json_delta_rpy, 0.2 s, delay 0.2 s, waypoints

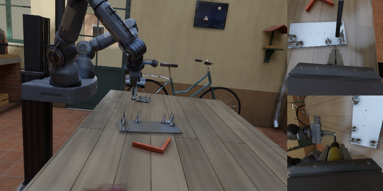R 425 -225 237, -2 71 -70, 16 -69 -71, 35. L 424 -93 123, 0 -60 -80, -100 -1 1, 2. Base. Camera 482 -1251 415, 0 97 -23, 100 2 9

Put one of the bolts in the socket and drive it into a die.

{"right": {"position": {"x": -0.2, "y": 18.4, "z": -17.0}, "rotation": {"roll": 0.1, "pitch": 0.0, "yaw": 0.0}, "grip": 0.00}, "left": {"position": {"x": 0.2, "y": 0.1, "z": -0.4}, "rotation": {"roll": 0.3, "pitch": -0.4, "yaw": -0.3}, "grip": 0.00}, "base": {"forward": 0.1, "left": 0.9, "turn_left": 0.0}}
